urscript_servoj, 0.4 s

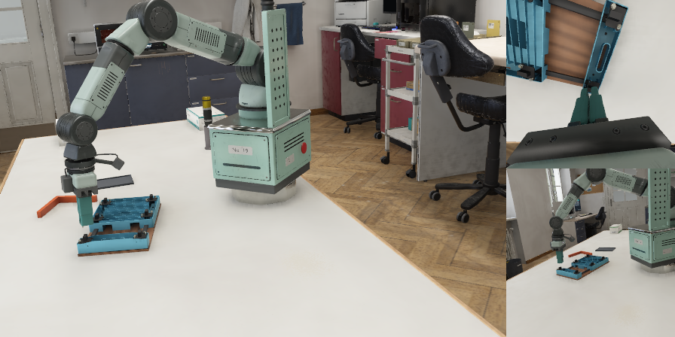R joints -66 60 5 80 -8 37 16, 211 514 846, 2 5 -100, -85 53 1, 6. Camera -783 1411 1347, 48 -83 -30, -87 -48 -6
servoj([-1.1483, 1.0415, 0.0898, 1.4035, -0.1344, 0.6463, 0.2814])
rq_move(239)

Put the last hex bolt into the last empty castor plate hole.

servoj([-1.1653, 1.0449, 0.0735, 1.4547, -0.1421, 0.5858, 0.3009])
rq_move(255)
